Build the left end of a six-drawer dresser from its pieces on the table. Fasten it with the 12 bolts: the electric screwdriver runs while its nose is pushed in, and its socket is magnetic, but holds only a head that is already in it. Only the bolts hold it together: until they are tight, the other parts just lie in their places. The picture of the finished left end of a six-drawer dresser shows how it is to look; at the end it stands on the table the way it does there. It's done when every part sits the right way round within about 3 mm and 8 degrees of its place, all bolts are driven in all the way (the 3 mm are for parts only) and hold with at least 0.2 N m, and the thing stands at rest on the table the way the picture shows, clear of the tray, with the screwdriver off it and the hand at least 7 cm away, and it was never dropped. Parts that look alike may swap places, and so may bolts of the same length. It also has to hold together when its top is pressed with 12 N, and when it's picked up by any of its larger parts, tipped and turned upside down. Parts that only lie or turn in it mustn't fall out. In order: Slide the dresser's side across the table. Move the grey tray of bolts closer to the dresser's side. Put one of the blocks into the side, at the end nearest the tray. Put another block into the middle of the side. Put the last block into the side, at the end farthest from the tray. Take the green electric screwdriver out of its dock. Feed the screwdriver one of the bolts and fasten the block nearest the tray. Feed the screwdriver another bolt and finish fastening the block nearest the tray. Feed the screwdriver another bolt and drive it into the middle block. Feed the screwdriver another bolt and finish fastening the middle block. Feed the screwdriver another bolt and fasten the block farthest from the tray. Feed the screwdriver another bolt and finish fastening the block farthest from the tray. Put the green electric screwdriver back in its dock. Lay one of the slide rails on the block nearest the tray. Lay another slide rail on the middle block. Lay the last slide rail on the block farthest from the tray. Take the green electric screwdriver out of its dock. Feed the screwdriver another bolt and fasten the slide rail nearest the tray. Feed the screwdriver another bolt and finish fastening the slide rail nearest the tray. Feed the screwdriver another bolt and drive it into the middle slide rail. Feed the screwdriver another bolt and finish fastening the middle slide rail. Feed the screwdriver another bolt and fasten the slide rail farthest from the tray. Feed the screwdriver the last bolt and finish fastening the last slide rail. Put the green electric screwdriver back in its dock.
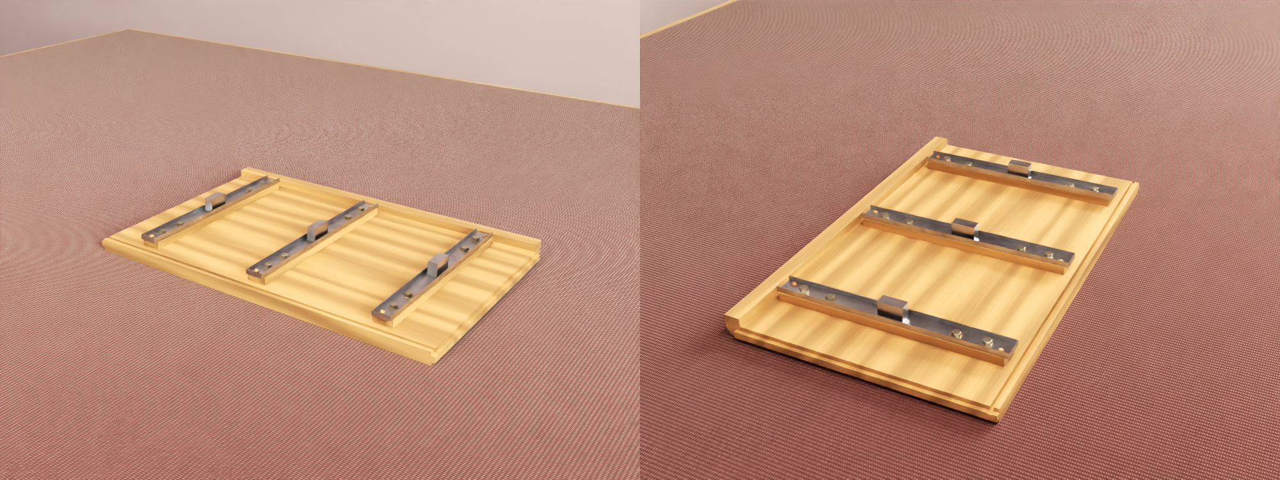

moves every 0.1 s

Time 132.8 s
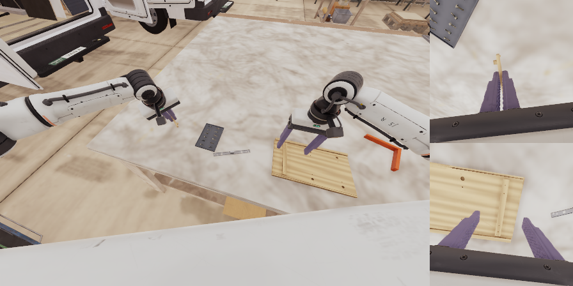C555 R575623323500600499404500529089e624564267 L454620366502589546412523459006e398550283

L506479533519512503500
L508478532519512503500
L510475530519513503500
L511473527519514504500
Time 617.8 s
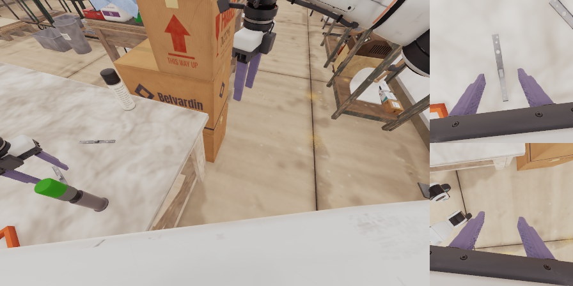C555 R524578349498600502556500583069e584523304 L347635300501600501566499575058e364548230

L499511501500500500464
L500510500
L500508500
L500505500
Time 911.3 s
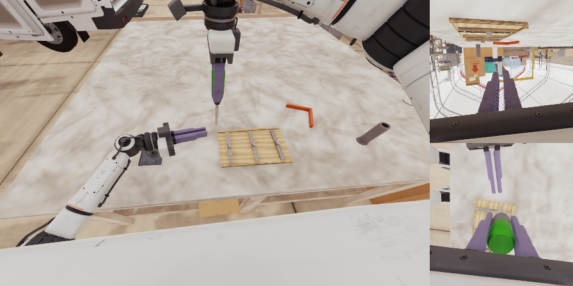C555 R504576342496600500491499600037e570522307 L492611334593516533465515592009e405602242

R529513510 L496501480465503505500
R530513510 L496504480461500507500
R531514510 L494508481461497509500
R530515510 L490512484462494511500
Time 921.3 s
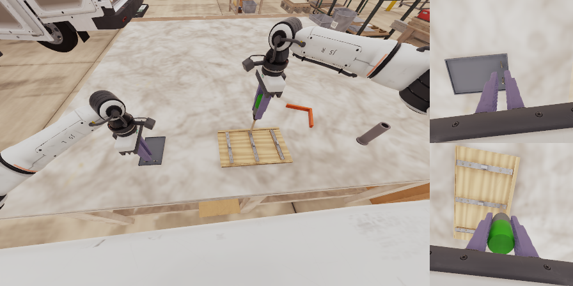C555 R543607355497600501491499600037e597538301 L432633321500600499510499401014e385572262

hold
hold
hold
R500504499499500500500
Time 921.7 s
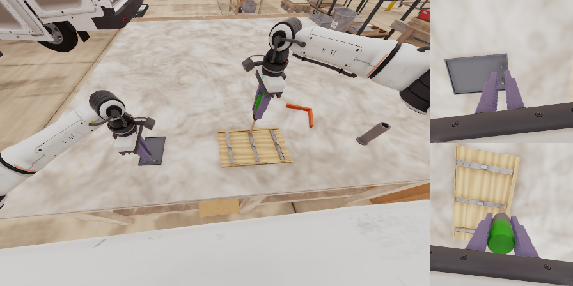C555 R543607355497600501491498600037e597538300 L432633321500600499510499401014e385572262

hold
hold
hold
Re500508500
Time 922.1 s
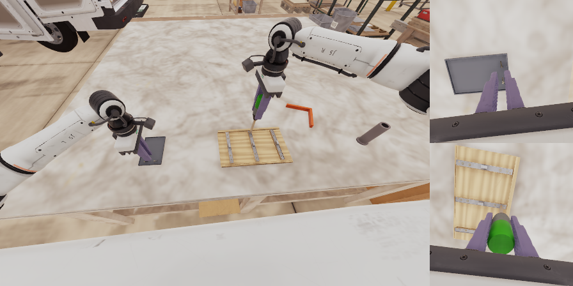C555 R543607355497600501491499600037e596538301 L432632321500600499510499401014e385571262

Le502502500
R500504499e500504500
hold
hold
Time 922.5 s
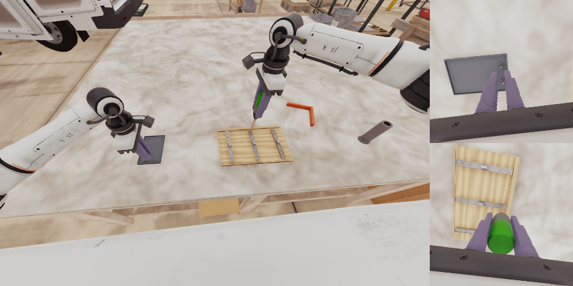C555 R543605355497600501491499600037e597538301 L432630321500600500510499401014e385572262

R501504499
hold
hold
hold
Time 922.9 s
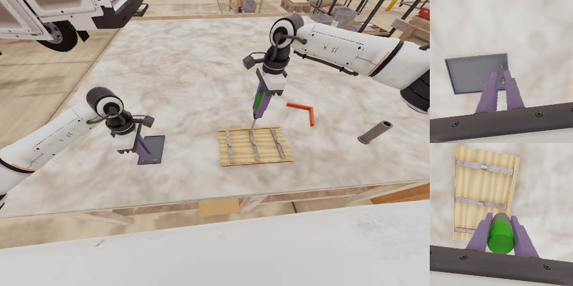C555 R543605355497600501491499600037e597538301 L432630321500600499510499401014e385572262

R500505499
hold
hold
hold
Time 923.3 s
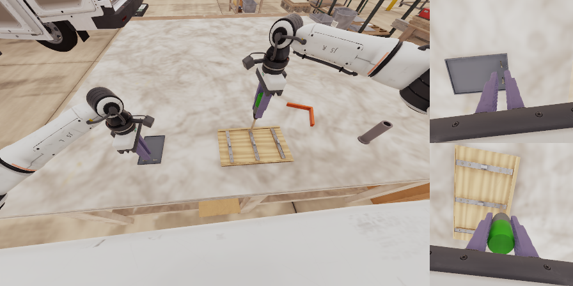C555 R543605355497600501491499600037e596538301 L432630321500600499510499401014e385572262

hold
hold
hold
hold
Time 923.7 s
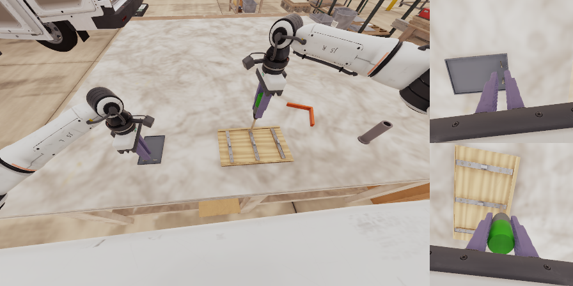C555 R543605355497600501491499600037e596538301 L432630321500600499510499401014e385572262

hold
R500505499
hold
hold
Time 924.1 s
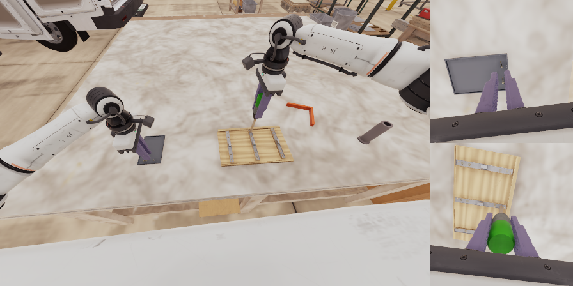C555 R543606355497600501491499600037e596538301 L432630321500600499510499401014e385572262

hold
hold
hold
hold
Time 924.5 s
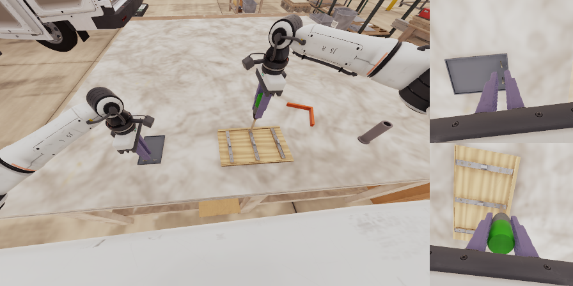C555 R543606355497600501491499600037e596538301 L432630321500600499510499401014e385572262

hold
hold
R501505498
hold
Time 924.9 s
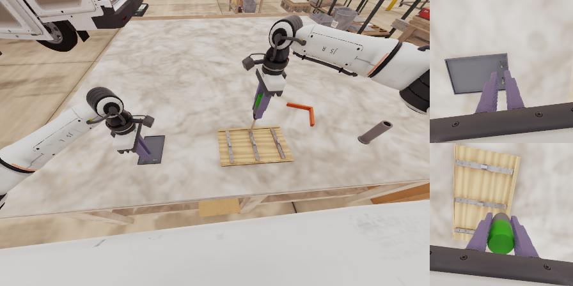C555 R543606355497600501491498600037e597538301 L432630321500600499510499401014e385572262

hold
hold
R500505499
hold
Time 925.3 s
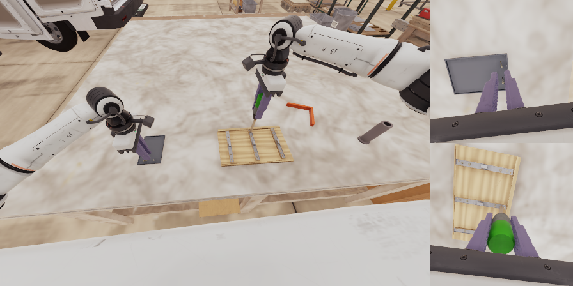C555 R543606355497600501490498599037e597538301 L432630321500600499510499401014e385572262

hold
hold
hold
hold
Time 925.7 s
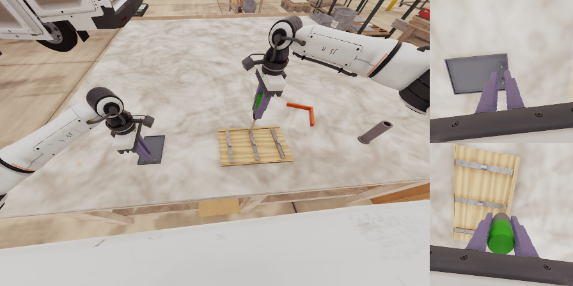C555 R543606355497600501491498600037e596538301 L432630321500600499510499401014e385572262

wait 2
L499502500499499500500
L496504500497499500500
L493508499495498499500
L490512498493497499500
